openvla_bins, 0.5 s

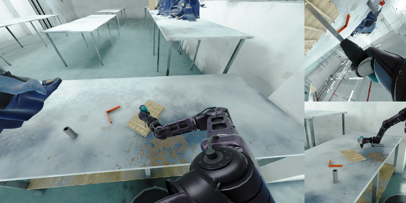R -48 44 669, 1 -73 69, -100 3 5, 0, tips 14 38 101, 17 44 103, 4 40 102, -10 43 102, -23 51 91. Base. Head -34 44. Camera 694, 0 -71 -70

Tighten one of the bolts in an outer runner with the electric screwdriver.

128 132 131 128 128 128 0 128 128 128 128 128 128 128 128 128 128 128 128 128 128 128 128 128 128 128 128
